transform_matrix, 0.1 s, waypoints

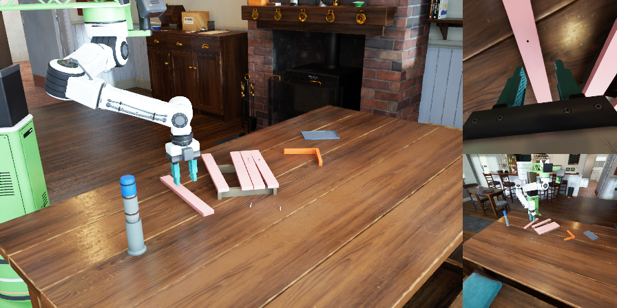R 577 -329 52, 0 1 -100, 90 43 0, 47. Base. Camera 640 -1607 625, 6 93 -36, 100 -8 -3
matrix: -0.432 0.902 0.002 0.577 0.902 0.432 0.007 -0.329 0.005 0.005 -1.000 0.052; gripper: 0.047
base: 0.000 0.000 0.000

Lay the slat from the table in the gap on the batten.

matrix: -0.463 0.886 0.002 0.568 0.886 0.463 0.007 -0.335 0.005 0.005 -1.000 0.051
